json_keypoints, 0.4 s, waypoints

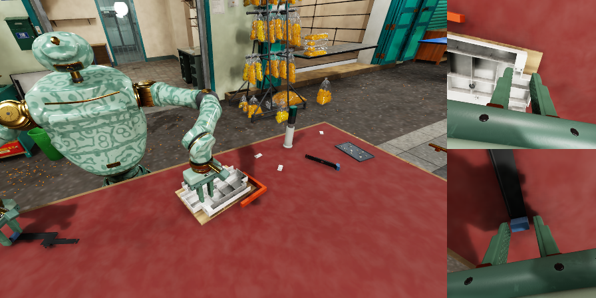R 417 -314 18, -4 -8 -100, 93 -37 -1, 34. L 622 309 103, 1 0 -100, 23 -97 0, 25. Base. Camera 1084 188 598, -77 32 -55, 41 91 -5
{"right": {"points": [421.4, -304.2, 137.4, 391.4, -304.2, 18.1, 441.8, -324.3, 17.8]}, "left": {"points": [620.9, 308.9, 222.9, 626.9, 286.7, 103.0, 616.6, 330.9, 102.8]}, "base": [0.0, 0.0, 0.000]}

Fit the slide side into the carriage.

{"right": {"points": [420.2, -305.4, 137.9, 406.7, -311.1, 18.4, 425.6, -318.6, 18.4]}, "left": {"points": [620.7, 308.9, 223.2, 626.8, 286.7, 103.2, 616.5, 330.9, 103.1]}}
